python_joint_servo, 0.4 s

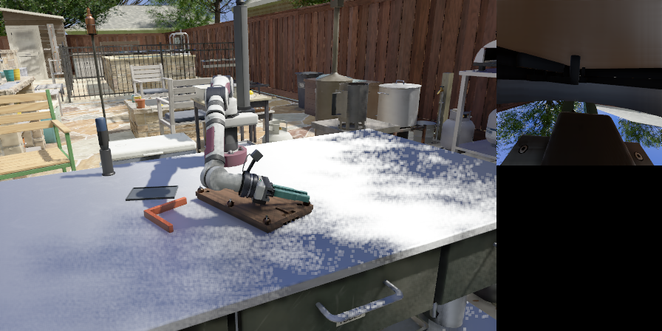R joints 23 85 48 43 100 18, 555 18 52, 28 92 -29, -95 30 2, 15. Camera 1343 -471 444, -88 37 -31, 40 92 -3
arm.servo_j([0.398, 1.477, 0.836, 0.753, 1.742, 0.310])
arm.gripper.move(0.015)

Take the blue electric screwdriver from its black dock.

arm.servo_j([0.398, 1.457, 0.856, 0.753, 1.742, 0.310])
